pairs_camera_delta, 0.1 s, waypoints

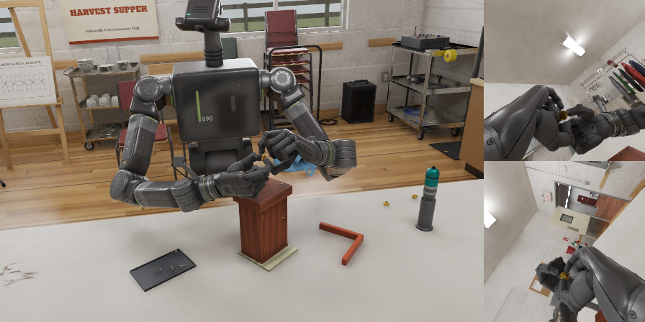R 60 -9 895, 78 -59 20, 46 33 -82, 6, tips 17 33 106, 18 62 107, 6 45 63, -10 43 56, -22 42 51. L 47 0 890, -84 52 -16, 38 77 52, 16, tips 17 -25 106, 17 -69 108, 6 -44 74, -10 -40 66, -21 -39 59. Base. Camera 654, -5 -92 -40

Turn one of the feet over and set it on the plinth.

R: position x=+0 y=+0 z=+0 rotation rx=-0.4 ry=+0.0 rz=+0.3 grip=-6 thumb thumb_x=+0 thumb_y=+5 thumb_z=-2 index index_x=+1 index_y=-5 index_z=-2 middle middle_x=+0 middle_y=+0 middle_z=+0 ring ring_x=+0 ring_y=+0 ring_z=+1 little little_x=+1 little_y=+0 little_z=+0 | L: position x=+1 y=+0 z=+0 grip=-4 thumb thumb_x=+0 thumb_y=-1 thumb_z=+0 index index_x=+0 index_y=+3 index_z=+0 middle middle_x=+0 middle_y=+0 middle_z=-1 ring ring_x=+0 ring_y=+0 ring_z=+0 little little_x=+0 little_y=+0 little_z=+0 | base forward=+0 left=+0 turn_left=+0.0
